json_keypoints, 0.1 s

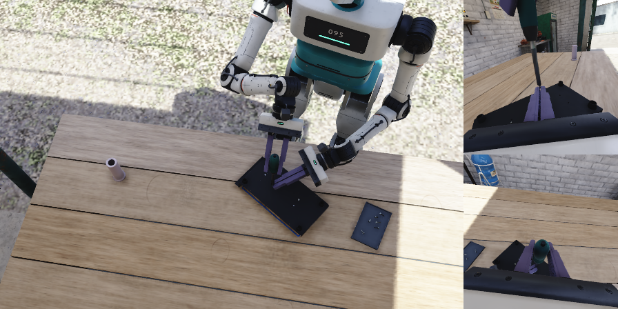R 579 -31 273, 71 13 -69, 18 -98 -1, 31. L 554 -24 102, 68 -68 -27, -71 -71 0, 2. Base. Camera 1207 166 1661, -40 -22 -89, -41 91 -4
{"right": {"points": [494.2, -46.4, 356.6, 574.6, -5.7, 273.5, 583.6, -55.4, 273.2]}, "left": {"points": [472.0, 57.6, 135.1, 546.1, -31.6, 102.3, 561.4, -16.2, 102.2]}, "base": [0.0, 0.0, 0.000]}

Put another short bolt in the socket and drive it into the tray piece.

{"right": {"points": [497.2, -57.0, 354.5, 571.9, -8.8, 271.3, 585.3, -47.1, 271.1]}, "left": {"points": [472.2, 57.4, 136.1, 547.0, -31.2, 103.5, 561.1, -17.0, 103.4]}}
